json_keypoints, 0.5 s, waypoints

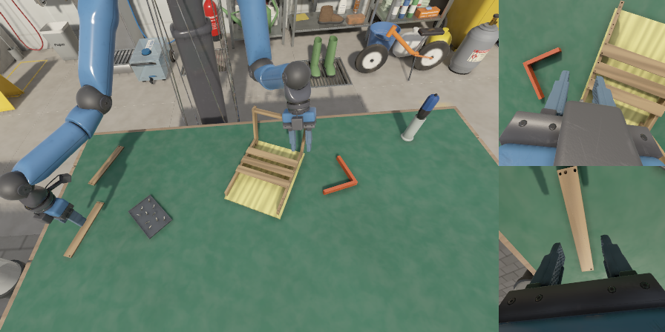R 540 -537 77, 0 0 -100, 44 90 0, 56. L 554 251 187, 40 1 -91, -46 -86 -21, 38. Base. Camera 1011 0 802, -57 9 -81, 25 97 -6
{"right": {"points": [540.5, -537.3, 197.5, 523.5, -570.8, 77.4, 557.2, -502.7, 77.6]}, "left": {"points": [505.1, 250.1, 296.8, 540.1, 226.3, 180.8, 567.0, 276.3, 193.2]}, "base": [0.0, 0.0, 0.000]}

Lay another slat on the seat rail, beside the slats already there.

{"right": {"points": [539.1, -541.1, 131.2, 523.4, -571.9, 11.0, 554.5, -509.2, 11.3]}, "left": {"points": [505.2, 250.1, 296.8, 540.2, 226.3, 180.8, 567.1, 276.3, 193.2]}}
